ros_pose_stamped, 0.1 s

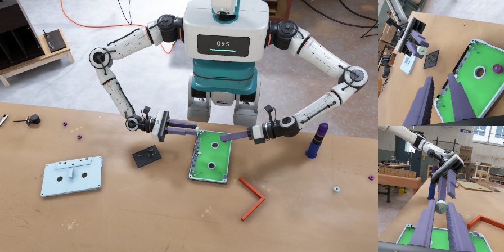R 386 -90 152, 1 100 0, 100 -1 -1, 20. L 404 43 139, -1 -90 -44, -60 35 -71, 26. Base. Camera 1151 72 1210, -59 -14 -80, -16 99 -5
right_pose: {position: {x: 0.3858, y: -0.0896, z: 0.1517}, orientation: {x: -0.504, y: -0.498, z: -0.499, w: 0.499}}
right_gripper: {position: 0.0204}
left_pose: {position: {x: 0.4036, y: 0.0429, z: 0.1393}, orientation: {x: 0.269, y: -0.805, z: 0.501, w: 0.171}}
left_gripper: {position: 0.0260}
base: {forward: 0.0000, left: 0.0000, turn_left: 0.000}

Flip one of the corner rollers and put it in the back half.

right_gripper: {position: 0.0000}
left_pose: {position: {x: 0.4000, y: 0.0304, z: 0.1423}, orientation: {x: 0.320, y: -0.764, z: 0.516, w: 0.219}}
left_gripper: {position: 0.0310}
base: {forward: 0.0000, left: -0.0001, turn_left: 0.000}
